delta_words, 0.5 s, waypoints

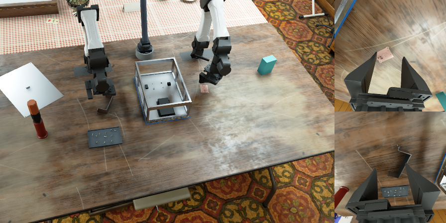R -213 1227 1091, 0 100 0, 96 0 28, 75. L 309 1261 1254, -5 100 -2, 62 5 78, 66. Camera 2071, 7 78 63, 100 -9 0

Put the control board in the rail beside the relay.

R right 0 tipaway 0 L right 3 down 11 near 22 tipaway 3 ccw 31 tipleft 3 close 1
